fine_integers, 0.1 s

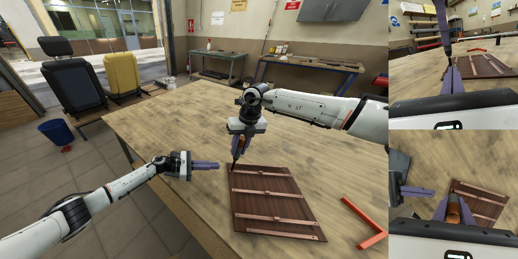R 561 -92 916, 1 1 -100, 25 -97 0, 30. L 528 -12 837, 24 -96 -10, -97 -25 0, 2. Base. Camera 153 17 1337, 77 15 -62, 20 -98 0
56062,-9217,91617,-31123,-3930,-224,3015,52795,-1194,83727,14700,-11463,13351,164,0,0,0

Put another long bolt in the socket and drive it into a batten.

55923,-9351,90942,-31146,-3933,-66,31,52836,-2408,84002,14508,-11346,13472,0,-4,4,3
